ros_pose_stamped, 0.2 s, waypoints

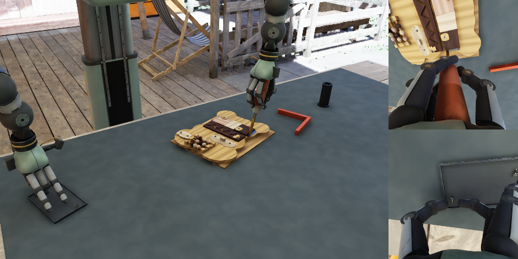R 467 -429 19, 2 1 -100, 95 30 2, 16, tips 0 -18 129, 23 99 132, 0 16 130, -23 103 129. L 541 288 141, 3 -13 -99, 0 99 -13, 27, tips 0 15 144, 23 0 146, 0 -30 147, -23 -1 146. Base. Camera 1332 -454 644, -74 45 -50, 52 85 0
right_pose: {position: {x: 0.4666, y: -0.4288, z: 0.0188}, orientation: {x: 0.593, y: 0.805, z: 0.009, w: 0.007}}
right_gripper: {position: 0.0157}
right_thumb: {thumb_x: 0.0000, thumb_y: -0.0178, thumb_z: 0.1286}
right_index: {index_x: 0.0230, index_y: 0.0993, index_z: 0.1321}
right_middle: {middle_x: 0.0000, middle_y: 0.0156, middle_z: 0.1304}
right_ring: {ring_x: -0.0230, ring_y: 0.1027, ring_z: 0.1291}
left_pose: {position: {x: 0.5410, y: 0.2880, z: 0.1409}, orientation: {x: -0.001, y: 0.998, z: -0.067, w: 0.013}}
left_gripper: {position: 0.0269}
left_thumb: {thumb_x: 0.0000, thumb_y: 0.0148, thumb_z: 0.1439}
left_index: {index_x: 0.0230, index_y: 0.0003, index_z: 0.1461}
left_middle: {middle_x: 0.0000, middle_y: -0.0299, middle_z: 0.1466}
left_ring: {ring_x: -0.0230, ring_y: -0.0007, ring_z: 0.1458}
base: {forward: 0.0000, left: 0.0000, turn_left: 0.000}

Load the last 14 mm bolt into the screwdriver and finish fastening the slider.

right_pose: {position: {x: 0.4668, y: -0.4292, z: 0.0185}, orientation: {x: 0.593, y: 0.805, z: 0.010, w: 0.007}}
right_gripper: {position: 0.0156}
right_thumb: {thumb_x: 0.0000, thumb_y: -0.0179, thumb_z: 0.1284}
right_index: {index_x: 0.0230, index_y: 0.1027, index_z: 0.1288}
right_middle: {middle_x: 0.0000, middle_y: 0.0155, middle_z: 0.1302}
right_ring: {ring_x: -0.0230, ring_y: 0.1024, ring_z: 0.1294}
left_pose: {position: {x: 0.5415, y: 0.2784, z: 0.1444}, orientation: {x: 0.000, y: 1.000, z: -0.028, w: 0.013}}
left_gripper: {position: 0.0120}
left_thumb: {thumb_x: 0.0000, thumb_y: -0.0021, thumb_z: 0.1361}
left_index: {index_x: 0.0230, index_y: 0.0004, index_z: 0.1460}
left_middle: {middle_x: 0.0000, middle_y: -0.0023, middle_z: 0.1374}
left_ring: {ring_x: -0.0230, ring_y: -0.0001, ring_z: 0.1456}
base: {forward: 0.0000, left: 0.0002, turn_left: 0.000}
